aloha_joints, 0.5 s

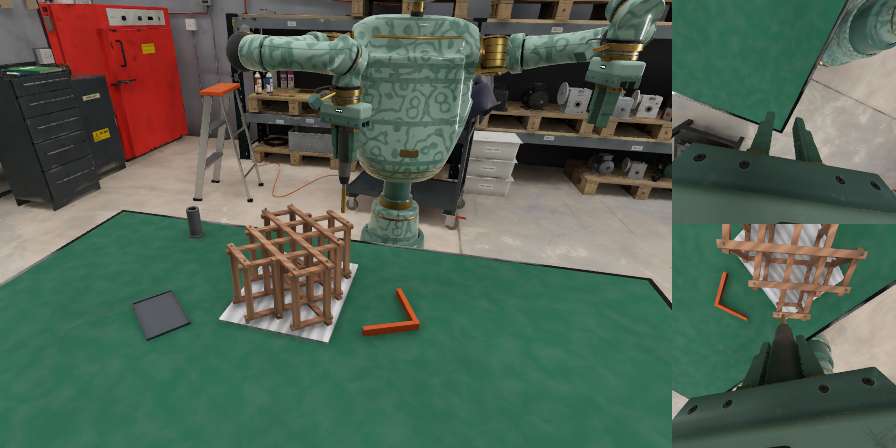R joints 97 48 -92 111 -121 109 -114, 428 -208 347, -1 2 -100, -62 -78 0, 34. L joints 109 58 -90 96 145 -127 -8, 466 336 446, 0 0 -100, -100 5 0, 26. Torso joints 420. Base. Camera 1309 -237 628, -88 1 -47, 0 100 2
[1.906, 1.007, -1.576, 1.671, 2.528, -2.221, -0.144, 0.24, 1.700, 0.840, -1.603, 1.940, -2.116, 1.900, -1.985, 0.31, 0.420, 0.000, 0.000, 0.000]

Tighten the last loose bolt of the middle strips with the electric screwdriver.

[1.906, 1.008, -1.576, 1.672, 2.527, -2.220, -0.144, 0.24, 1.774, 1.186, -1.636, 2.120, -2.106, 1.947, -2.173, 0.22, 0.420, 0.000, 0.000, 0.000]
